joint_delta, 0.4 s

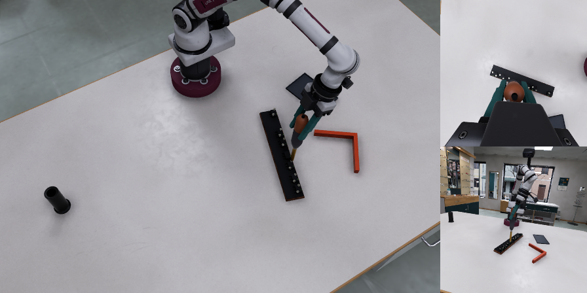R joints -20 37 75 -46 90 92, 444 77 204, -2 -33 -94, -100 6 0, 32. Camera 888 -409 1184, -44 25 -86, 50 86 -1

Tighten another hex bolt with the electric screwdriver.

R501501508504488506468
